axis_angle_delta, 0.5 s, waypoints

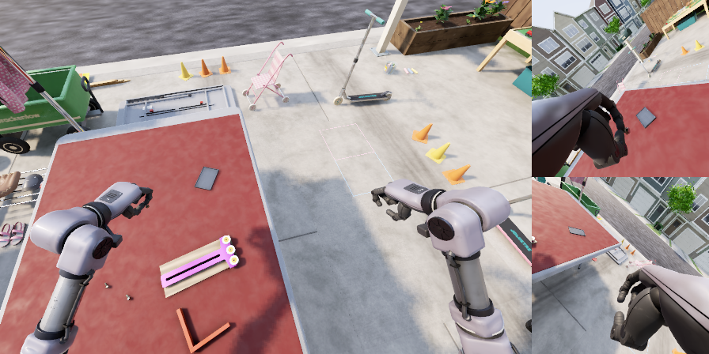R 483 -336 1048, 0 1 -100, 90 45 0, 6, tips 16 31 108, 22 61 109, 5 43 74, -11 40 66, -27 38 60. L 510 360 1028, 26 0 -97, -91 34 -24, 0, tips 15 -39 108, 21 -51 110, 5 -45 63, -12 -42 56, -28 -41 51. Base. Head 0 58. Camera 229 0 1627, 53 0 -85, 0 -100 0

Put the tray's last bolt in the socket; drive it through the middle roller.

right position: 0.0 0.0 0.0; gripper: 0.5; thumb: 0.0 0.0 0.0; index: 0.0 0.0 0.1; middle: 0.0 0.0 0.1; ring: 0.0 0.0 -0.1; little: 0.0 0.0 0.0
left position: 0.0 0.0 0.0; rotation: -0.58 -0.81 -0.04 0.1; gripper: 0.0; thumb: 0.2 -0.7 -0.3; index: -0.1 0.8 -0.5; middle: 0.0 0.0 0.2; ring: 0.0 0.0 0.1; little: 0.0 0.0 0.0
base: -13.5 7.1 -3.2
head: 0.2 0.0
